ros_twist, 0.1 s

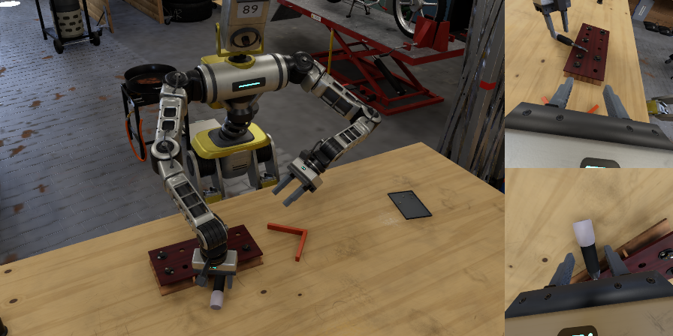R 560 -300 819, -15 9 -98, -50 -87 -1, 56. L 408 -28 924, 3 -82 -57, -100 -4 0, 56. Base. Camera 1428 -606 1794, -76 36 -55, 42 91 0

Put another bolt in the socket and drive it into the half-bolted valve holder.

right_twist: {linear: {x: -0.009, y: 0.002, z: -0.057}, angular: {x: 0.00, y: 0.00, z: 0.00}}
right_gripper: {position: 0.056}
left_twist: {linear: {x: 0.000, y: 0.000, z: 0.000}, angular: {x: 0.00, y: 0.00, z: 0.00}}
left_gripper: {position: 0.056}
cmd_vel: {linear: {x: 0.000, y: 0.000}, angular: {z: 0.00}}
